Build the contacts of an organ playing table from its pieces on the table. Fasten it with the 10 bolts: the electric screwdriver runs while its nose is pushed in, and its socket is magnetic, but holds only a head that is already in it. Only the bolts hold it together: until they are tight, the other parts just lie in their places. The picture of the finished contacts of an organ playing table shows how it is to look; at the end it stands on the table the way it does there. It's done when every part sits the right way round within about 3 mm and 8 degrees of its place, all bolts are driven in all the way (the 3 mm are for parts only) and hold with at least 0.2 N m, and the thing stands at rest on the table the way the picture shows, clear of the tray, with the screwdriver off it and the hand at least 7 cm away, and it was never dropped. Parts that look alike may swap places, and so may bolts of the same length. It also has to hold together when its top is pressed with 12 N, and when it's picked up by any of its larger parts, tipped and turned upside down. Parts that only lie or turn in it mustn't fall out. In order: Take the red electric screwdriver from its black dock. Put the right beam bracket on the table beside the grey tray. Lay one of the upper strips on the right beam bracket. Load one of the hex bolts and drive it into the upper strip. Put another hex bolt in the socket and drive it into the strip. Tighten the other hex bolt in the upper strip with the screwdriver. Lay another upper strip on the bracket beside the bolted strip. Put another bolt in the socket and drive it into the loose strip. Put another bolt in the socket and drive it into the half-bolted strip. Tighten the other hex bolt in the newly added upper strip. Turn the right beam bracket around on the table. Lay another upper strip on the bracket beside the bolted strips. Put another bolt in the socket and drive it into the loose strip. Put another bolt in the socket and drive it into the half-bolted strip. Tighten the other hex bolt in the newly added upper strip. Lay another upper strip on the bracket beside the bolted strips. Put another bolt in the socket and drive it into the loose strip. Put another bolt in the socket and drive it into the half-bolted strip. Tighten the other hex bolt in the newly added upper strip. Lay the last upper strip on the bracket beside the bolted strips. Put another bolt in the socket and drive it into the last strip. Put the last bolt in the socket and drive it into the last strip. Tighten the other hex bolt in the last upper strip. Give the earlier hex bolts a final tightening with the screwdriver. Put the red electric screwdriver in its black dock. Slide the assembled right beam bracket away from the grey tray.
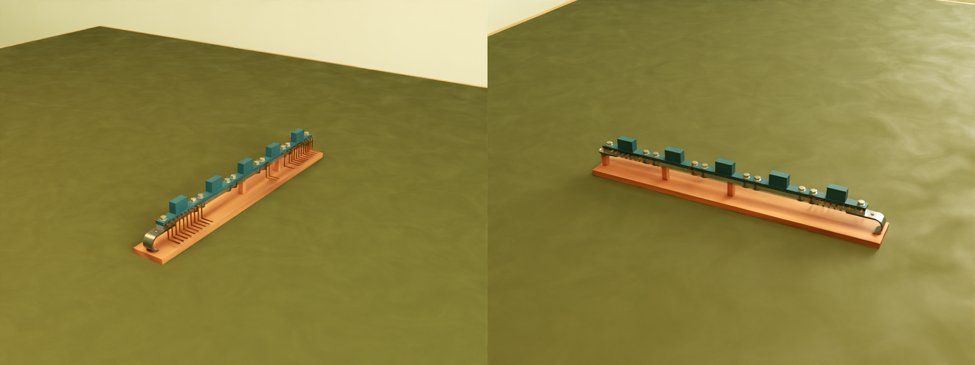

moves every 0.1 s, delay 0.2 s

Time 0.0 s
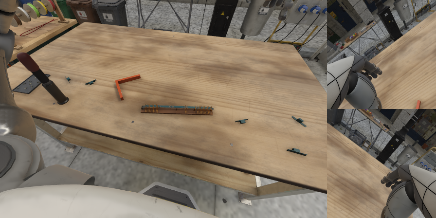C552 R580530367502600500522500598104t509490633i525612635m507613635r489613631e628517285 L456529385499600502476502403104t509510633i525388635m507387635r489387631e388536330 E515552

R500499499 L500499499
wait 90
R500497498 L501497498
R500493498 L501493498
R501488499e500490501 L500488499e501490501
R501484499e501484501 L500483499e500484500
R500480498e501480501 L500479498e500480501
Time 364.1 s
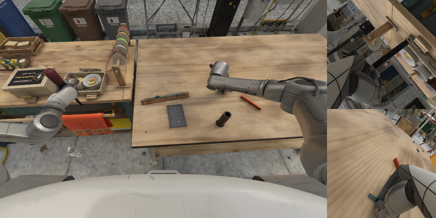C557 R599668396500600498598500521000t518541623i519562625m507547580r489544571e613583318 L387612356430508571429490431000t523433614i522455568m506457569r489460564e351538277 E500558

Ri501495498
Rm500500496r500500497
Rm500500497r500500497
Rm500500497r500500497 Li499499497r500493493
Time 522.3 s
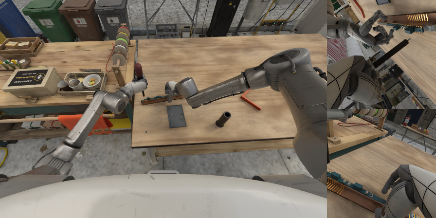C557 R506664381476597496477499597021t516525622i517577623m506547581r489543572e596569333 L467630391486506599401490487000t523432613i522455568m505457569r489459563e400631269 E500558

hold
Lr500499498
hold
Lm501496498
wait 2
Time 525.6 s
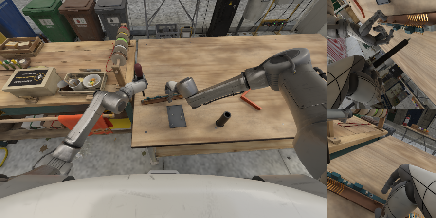C557 R506664381476597496477499597021t516525622i517577623m506547581r489543572e596569333 L467630391486506599401490487000t523432613i522455568m506456569r489459563e400631269 E500558

hold
hold
hold
Lm500496498
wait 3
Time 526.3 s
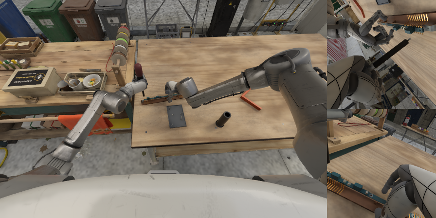C557 R506664381476597496477499597021t516525622i517577623m506547581r489543572e596569333 L467630391486506599401490487000t523432613i522455568m506457569r489459563e400631269 E500558

hold
hold
Lr501498498
Lm501497497
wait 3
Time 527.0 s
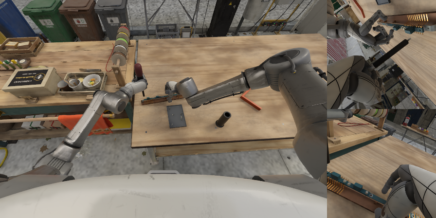C557 R506664381476597496477499597021t516525622i517577623m506547581r489543572e596569333 L467630391486506599401490487000t523432613i522455568m506456569r490459563e400631269 E500558

Lr499498498
hold
Lm499496498
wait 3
Lr500498499
hold
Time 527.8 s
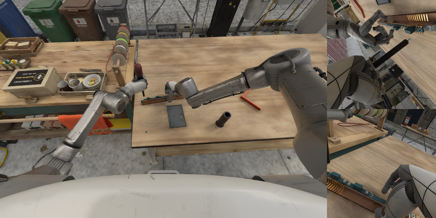C557 R506664381476597496477499597021t516525622i517577623m506547581r489543572e596569333 L467630391486506599401490487000t523432613i522455568m506456569r489459563e400631269 E500558

hold
hold
hold
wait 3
Lr499499498
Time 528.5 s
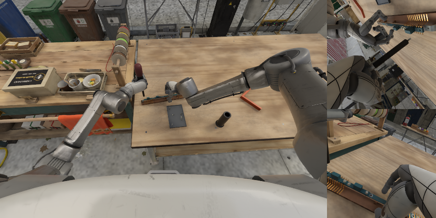C557 R506664381476597496477499597021t516525622i517577623m506547581r489543572e596569333 L467630391486506599401490487000t523432613i522455568m506456569r489459563e400631269 E500558

Lm501497497
hold
hold
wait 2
Lr500498499
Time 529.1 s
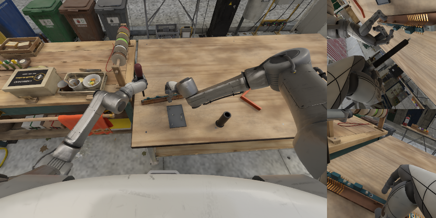C557 R506664381476597496477499597021t516525622i517577623m506547581r489543572e596569333 L467630391486506599401490487000t523432613i522455568m506457569r489460563e400631269 E500558

hold
Lm499496497
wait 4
Lr501499499
hold
Lm500496498
hold
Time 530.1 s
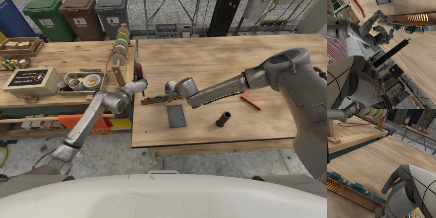C557 R506664381476597496477499597021t516525622i517577623m506547581r489543572e596569333 L467630391486506599401490487000t523432613i522455568m506457569r490459563e400631269 E500558

hold
Lr499498498
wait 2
R500498499501500498500t500504500i500496500
R499497499501500496500t501505500i501495500
R499497498502500493500 Lm501497497
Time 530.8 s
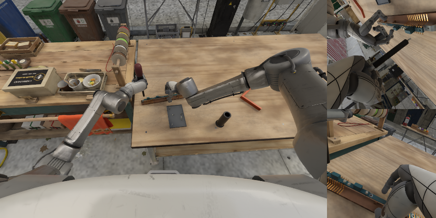C557 R506664381476597496477499597021t516525622i517577623m506547581r489543572e596569333 L467630391486506599401490487000t523432613i522455568m506456569r489459563e400631269 E500558

R499497498502500490500t500500501i500499500e479484512
R499500499502500491500t500503500i500497499m500500499r500500499
R499503500501500494500t500506499i500494498m501500496r500500497
R500504500i501493498
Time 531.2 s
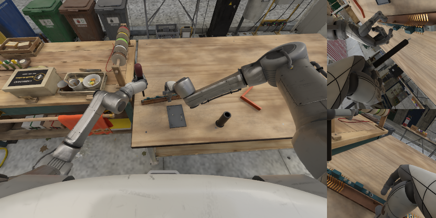C557 R506663381486599498477499597014t516529622i518573623m506547580r489543572e591565336 L467630391486506599401490487000t523432613i522455568m506457569r489459563e400631269 E500558

R501504499t500505499i501494499m500500497r500500497
Rt500498501i500502502m500500502r500500502 Lm499497498
R500500499
Rt500499501i500502502m500500504
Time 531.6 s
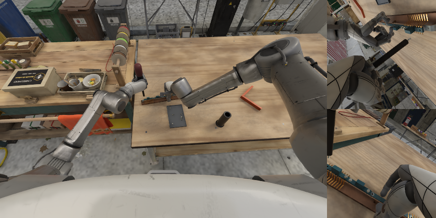C557 R506665381491600499477499597006t517535621i519566622m507547576r489543569e588564337 L467630391486506599401490487000t523432613i522455568m506457569r489459563e400631269 E500558

Rt501504500i500496500
Ri500495500
Rt501505500i500494500
Rt501504500i501495500
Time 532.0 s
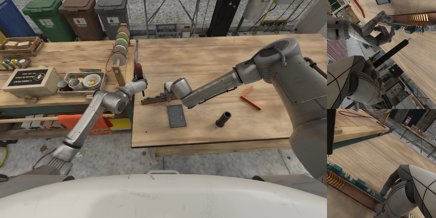C557 R506665381491600499477499597008t517534622i519568624m507547580r489543571e588564337 L467630391486506599401490487000t523432613i522455568m506457569r489459563e400631269 E500558

Rt501504500i501495500
Rt501505500i501494499
Rt500501500i500498499
Rt500503499i500496498m500500499r500500499
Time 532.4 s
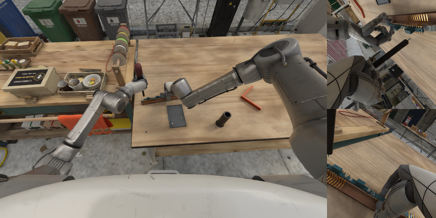C557 R506665381491600499477499597000t518540622i519562624m507547580r489543571e588564337 L467630391486506599401490487000t523432613i522455568m506457569r489459563e400631269 E500558

Rt501506497i501494496m500500496r500500497
Rt500506498 Lm501496497
Rt500507498i501493497m500500496r500500497
Rm500500497r500500497
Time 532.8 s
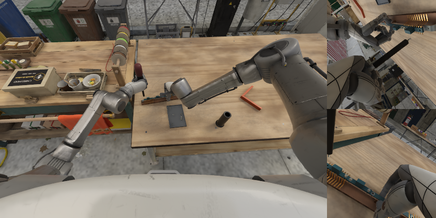C557 R506665381491600499477499597000t518540622i519561624m507547578r489543569e588564337 L467630391486506599401490487000t523432613i522455568m506457569r489459563e400631269 E500558

Rt500506498m500500497r500500497
Rm500500497r500501497 Lr500499499
R502499497m500500497r500501497 Le504501500
R503498495500502500500m500500497r500501497 L501498498m499497498
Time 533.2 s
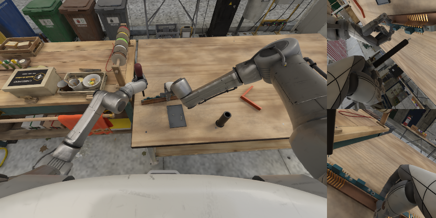C557 R506665381491600499477499597000t518541622i519561624m507547574r489543566e588565337 L467630391486506599401490487000t523432613i522455568m506457569r489459563e400631269 E500558

R506498491500504500500t500506498m500500497r500501497 L502498497500501500500e503501500
R508498487500505500500t500506498m500500497 L503498496
R509499485500505500500t500506498m500501498r500501498 L504499495499502500500
R508499485500504500500t500506498m500501498r500501499 L506498494499503500500
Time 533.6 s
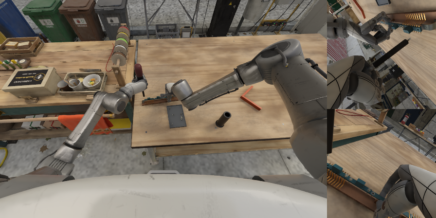C557 R508665379491600499481499598000t518541622i519561624m507547570r489545562e589565337 L468630390487506599401490488000t523432613i522455568m506457569r489460563e401632268 E500558

R505499487500503500500t500506498 L506498494500503500500r500498498
R503499490t500506497m500501499 L506498493500503500500
R502500493t500506497 L506499493499503499500
R501500495t500506498i501494498 L506499494499503499500
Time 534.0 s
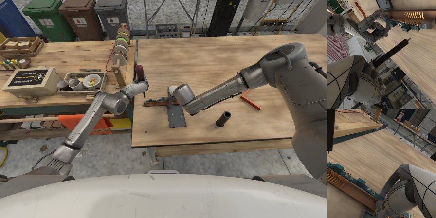C557 R511665373491600500486499599000t518541622i519561624m507548568r489546561e593567335 L470630388491506599401490491000t523432613i522455568m506457569r489459563e399631268 E500558

Rt500502500i501497499 L505499495
R500499499t500500501i500499500m500499500 L504499495500502500500
Rt500499500i500500499 L503498496
Rt500501500 L501498498499501500500
